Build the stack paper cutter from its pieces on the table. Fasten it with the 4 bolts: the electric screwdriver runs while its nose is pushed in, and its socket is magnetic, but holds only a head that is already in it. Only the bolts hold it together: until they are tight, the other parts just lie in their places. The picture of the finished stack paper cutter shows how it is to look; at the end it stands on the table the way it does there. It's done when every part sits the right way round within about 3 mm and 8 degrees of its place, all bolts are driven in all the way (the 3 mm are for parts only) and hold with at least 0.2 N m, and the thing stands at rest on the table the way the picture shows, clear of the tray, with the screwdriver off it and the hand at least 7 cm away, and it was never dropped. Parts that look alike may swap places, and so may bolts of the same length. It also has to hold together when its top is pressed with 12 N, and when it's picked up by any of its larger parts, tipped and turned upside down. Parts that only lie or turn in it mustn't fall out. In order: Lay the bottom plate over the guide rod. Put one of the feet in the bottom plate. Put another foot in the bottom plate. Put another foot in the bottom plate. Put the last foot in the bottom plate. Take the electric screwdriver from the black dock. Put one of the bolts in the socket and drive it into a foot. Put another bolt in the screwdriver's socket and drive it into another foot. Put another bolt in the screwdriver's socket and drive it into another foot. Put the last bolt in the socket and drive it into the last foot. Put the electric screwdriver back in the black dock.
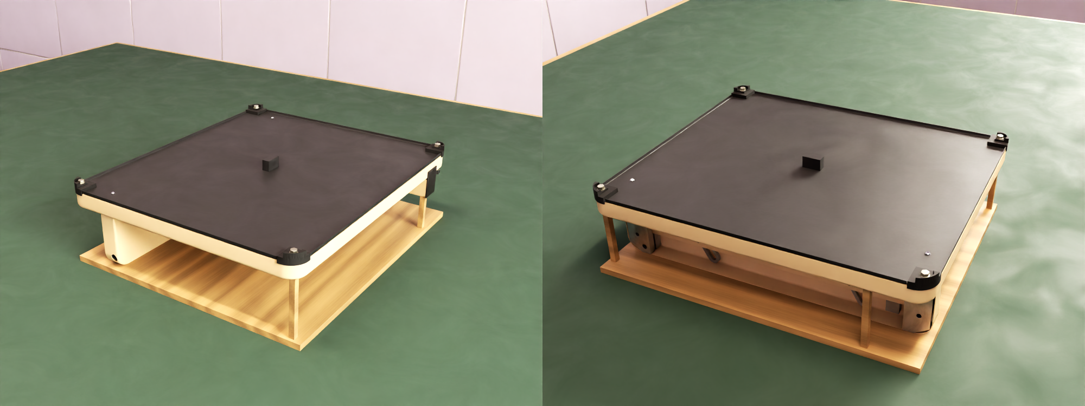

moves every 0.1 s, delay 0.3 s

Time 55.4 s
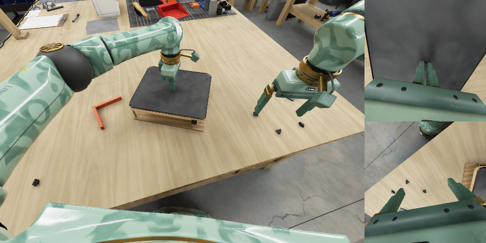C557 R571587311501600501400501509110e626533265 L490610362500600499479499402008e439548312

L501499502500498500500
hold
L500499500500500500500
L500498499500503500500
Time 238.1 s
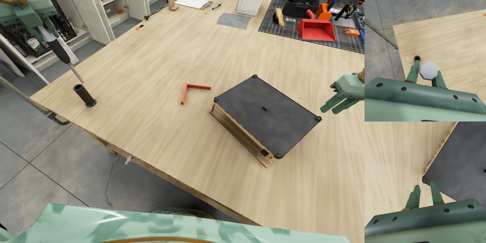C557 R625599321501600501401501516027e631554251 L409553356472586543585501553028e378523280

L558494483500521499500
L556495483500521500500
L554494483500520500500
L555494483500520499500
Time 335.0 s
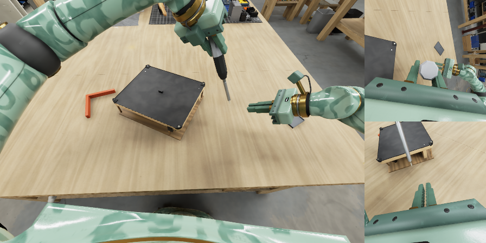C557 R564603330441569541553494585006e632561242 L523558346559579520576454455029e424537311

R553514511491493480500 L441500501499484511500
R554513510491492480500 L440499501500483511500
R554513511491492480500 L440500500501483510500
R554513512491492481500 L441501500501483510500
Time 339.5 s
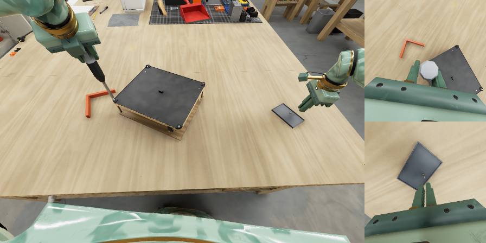C557 R627622342501600499518500598006e619554271 L431564347480587546592501540029e380525284

L500496500
L500496500
hold
L500499499
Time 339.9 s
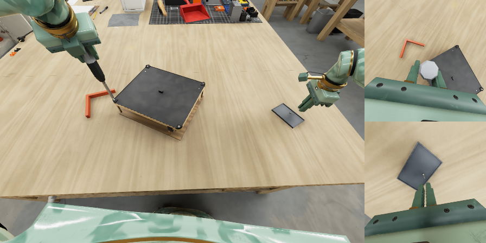C557 R627622342501600499518501598006e619554271 L431564347480587545592501540029e381525284

L500501499
L500502499
L501501499
L501501499
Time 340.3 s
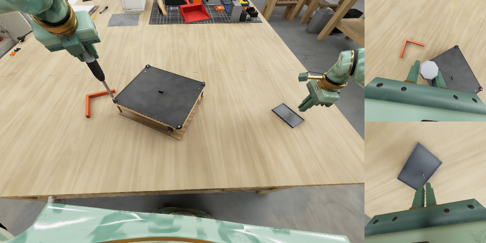C557 R627622342501600499518500598006e619554271 L431564347480587546592501540029e381525284

hold
hold
hold
hold
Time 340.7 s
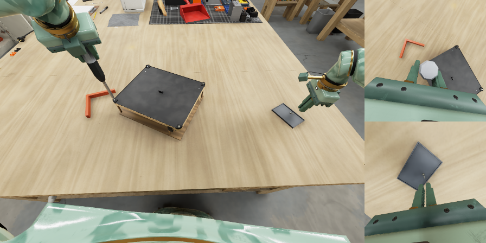C557 R627622342501600499518500598006e619554271 L431564347479586546592501540029e381525284

hold
L500499499
L500496499
L499495499
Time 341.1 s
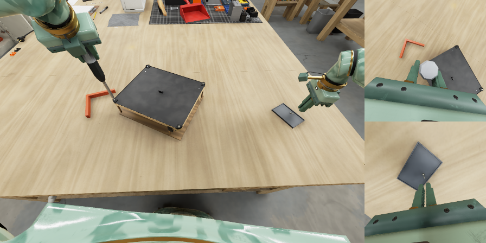C557 R627622342501600499518500598006e619554271 L431564347479586546592501540029e381525284

hold
L500500499
L500502499
L500502499
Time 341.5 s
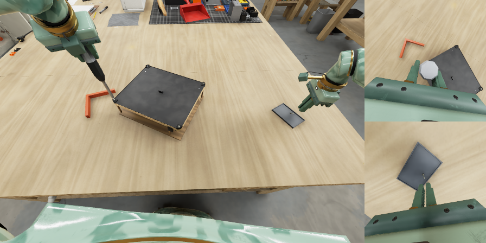C557 R627622342501600499518501598006e619554271 L431563347480587545592501540029e381524284

hold
L501500499
hold
L500499499
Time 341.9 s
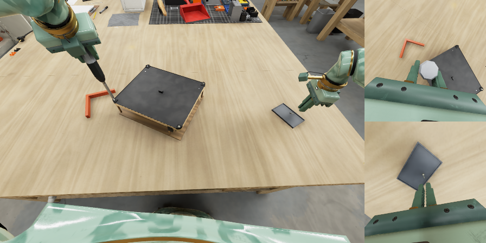C557 R627622342501600499518501598006e619554271 L431564347480587546592501540029e380525284

hold
hold
hold
L500501499
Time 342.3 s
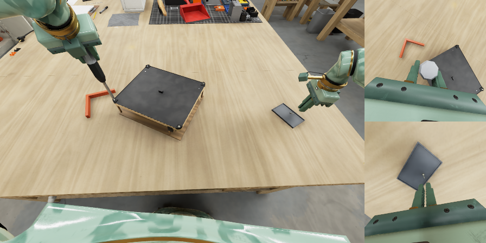C557 R627622342501600499518501598006e619554271 L431565347480587545592501540029e380525284

L500504499
L500506499
L500506499
L500507499
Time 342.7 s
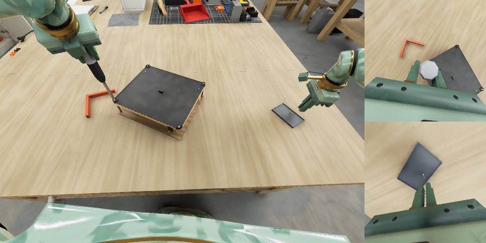C557 R627622342501600499518501598006e619554271 L431565347480587546592501540029e380525284

L500506500
hold
hold
hold
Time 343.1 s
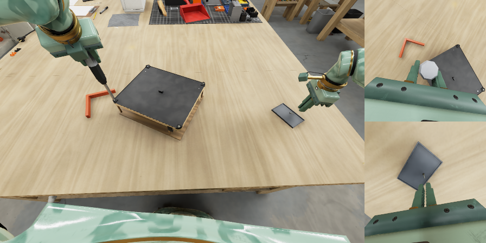C557 R627622342501600499518500598006e619554272 L431567347479586546592501540029e380526284

hold
Le500507501
L500505500
L499507500
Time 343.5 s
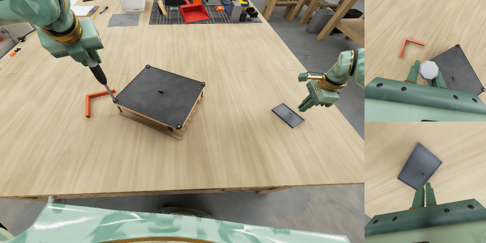C557 R627622342501600499518500598006e619554272 L431567347479586546592501540029e380526284

hold
hold
L500507500
hold
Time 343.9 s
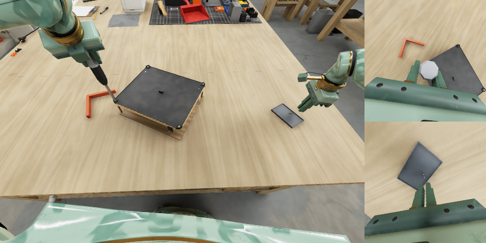C557 R627623343501600499518500598006e619554272 L431568347479586546592501540029e380528285

hold
hold
hold
hold
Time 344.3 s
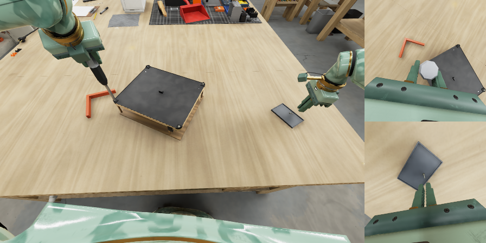C557 R627623343501600499518500598006e619554272 L431568347479586546592501540029e380528285

hold
hold
L499507500
hold
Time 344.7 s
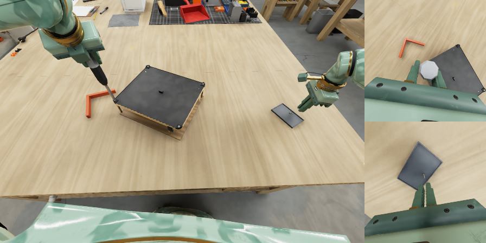C557 R627623343501600499518500598006e619554272 L431568347479586546592501540029e380528285

hold
hold
hold
hold
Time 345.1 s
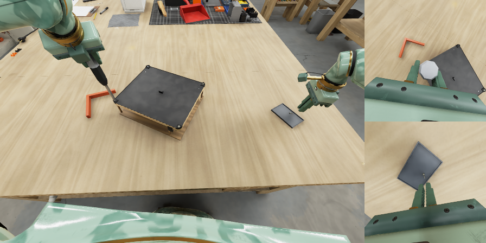C557 R627623343501600499518500598006e619554272 L431568347479586546592501540029e380528285

hold
L499507500
hold
hold
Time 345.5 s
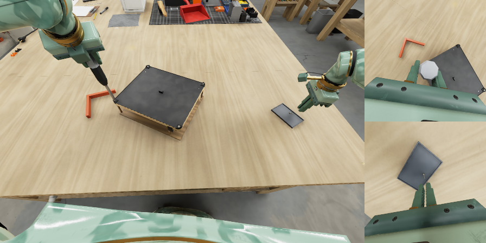C557 R627623343501600499518500598006e619554272 L431568347479586546592501540029e380528285

hold
L500507500
hold
hold
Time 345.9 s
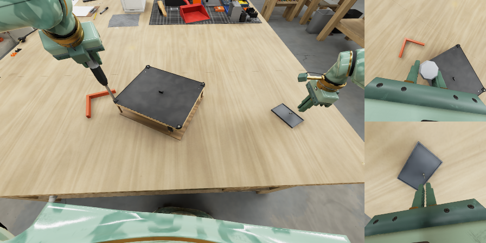C557 R627623343501600499518500598006e619554272 L431568347479586546592501540029e380529285

hold
L499507500
hold
hold
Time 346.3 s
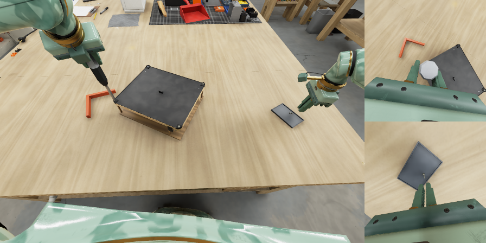C557 R627623343501600499518500598006e619554272 L431568347479586546592501540029e380529285

hold
L499507500
hold
hold
